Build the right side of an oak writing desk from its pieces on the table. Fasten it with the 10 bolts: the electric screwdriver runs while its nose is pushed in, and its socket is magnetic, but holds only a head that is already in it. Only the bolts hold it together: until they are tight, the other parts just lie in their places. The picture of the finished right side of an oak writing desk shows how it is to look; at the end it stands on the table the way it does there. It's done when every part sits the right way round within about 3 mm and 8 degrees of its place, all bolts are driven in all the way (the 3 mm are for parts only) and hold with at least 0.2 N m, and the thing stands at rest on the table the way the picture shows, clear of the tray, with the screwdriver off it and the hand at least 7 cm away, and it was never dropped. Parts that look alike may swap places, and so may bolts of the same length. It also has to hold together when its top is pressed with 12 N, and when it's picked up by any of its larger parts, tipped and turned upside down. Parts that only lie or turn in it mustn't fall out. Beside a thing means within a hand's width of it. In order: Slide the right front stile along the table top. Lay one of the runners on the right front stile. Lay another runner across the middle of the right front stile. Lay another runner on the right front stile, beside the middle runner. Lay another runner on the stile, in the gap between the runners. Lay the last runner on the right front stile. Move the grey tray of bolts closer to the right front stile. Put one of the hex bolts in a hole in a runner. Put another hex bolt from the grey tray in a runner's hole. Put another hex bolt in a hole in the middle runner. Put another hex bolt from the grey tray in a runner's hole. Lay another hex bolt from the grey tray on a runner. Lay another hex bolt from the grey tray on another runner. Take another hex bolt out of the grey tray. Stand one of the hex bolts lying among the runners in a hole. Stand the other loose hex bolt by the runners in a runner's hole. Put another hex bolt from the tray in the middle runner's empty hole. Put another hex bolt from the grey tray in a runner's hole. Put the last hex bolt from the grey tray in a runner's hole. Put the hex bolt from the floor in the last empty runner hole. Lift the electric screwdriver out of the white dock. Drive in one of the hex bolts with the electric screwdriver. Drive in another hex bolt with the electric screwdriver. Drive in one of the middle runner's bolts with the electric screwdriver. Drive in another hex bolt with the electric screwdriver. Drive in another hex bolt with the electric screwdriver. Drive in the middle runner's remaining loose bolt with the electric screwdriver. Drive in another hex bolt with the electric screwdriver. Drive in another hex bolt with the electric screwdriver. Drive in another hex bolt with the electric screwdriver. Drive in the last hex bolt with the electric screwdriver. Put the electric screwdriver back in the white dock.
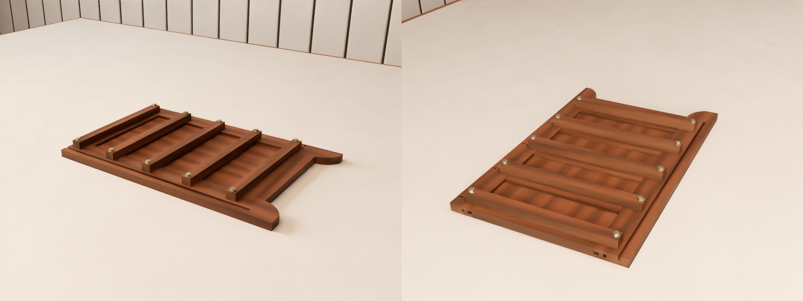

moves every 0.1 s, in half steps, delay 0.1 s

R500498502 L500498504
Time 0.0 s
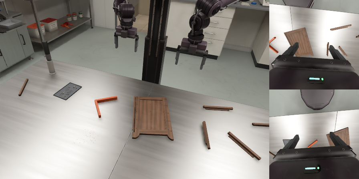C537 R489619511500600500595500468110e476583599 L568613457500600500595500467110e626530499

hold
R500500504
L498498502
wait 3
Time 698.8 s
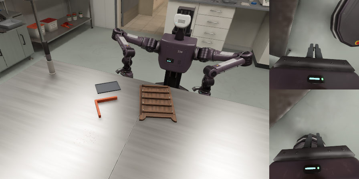C537 R488729577499600500434499575016e466647645 L633734527500600501498499600006e698645554

R502454502e495452493 L502456502e501454488
R502460502e495458493 L500460500e501458488
R500466502e495464493 L500466500e501464488
R500474500e495470493 L502474502e501472490
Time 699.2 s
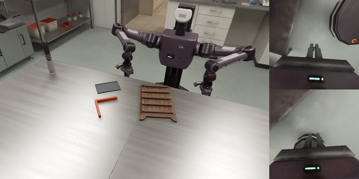C537 R488719577499600501434499575016e466637645 L633724527500600501498499600006e698635554

R500480500e497476494 L502478500e501478492
R500486502 L500486500
R500492502 L500492502
hold
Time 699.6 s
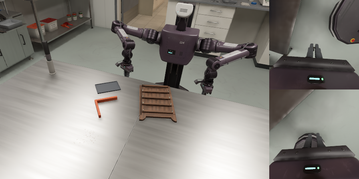C537 R488714577499600500434499575016e465632645 L633720527500600501498499600006e698631553

hold
hold
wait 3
R502492502 L502494500
R502482502e500484498 L502484500e498484498
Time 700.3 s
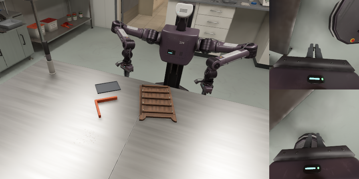C537 R488714577499600500434499575016e465632645 L633719527500600501498499600006e699631553

R500474500e500470496 L500474502e498472498
R500468500e500462496 L500466502e496464498
R500460502e500458496 L502460502e498460498
R500450502e500448496 L502450500e498450498
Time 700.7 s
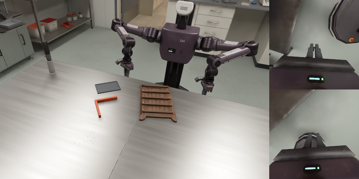C537 R488709577499600500434499575016e465627645 L633714527500600501498499600006e699626553

R502442502e499442496 L500444500e498442498
R502438502e499436496 L500438500e499436496
R500434502e499430496 L500432502e499432494
R500430502e497426496 L502430502e499428492
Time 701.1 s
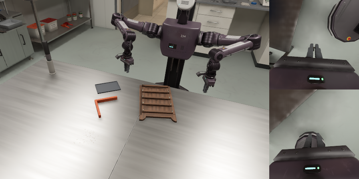C537 R488697577499600500434499575016e466615645 L633702527500600501498499600006e698614554

R502426502e493422493 L502428502e501424490
R502424502e491420491 L502426502e502422486
R500424502e487418490 L502424502e502420482
R500426502e483418490 L502426502e505420478
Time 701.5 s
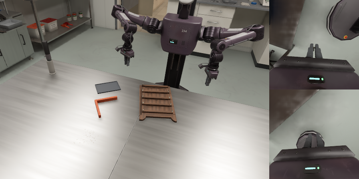C537 R488681577499600501434499575016e467600646 L633686527500600501498499600006e698599555

R500430502e479420489 L502430502e505422474
R500434502e477420489 L502434500e508424471
R500438502e473420489 L502438500e510426469
R501446504e471424488 L502444502e510430465
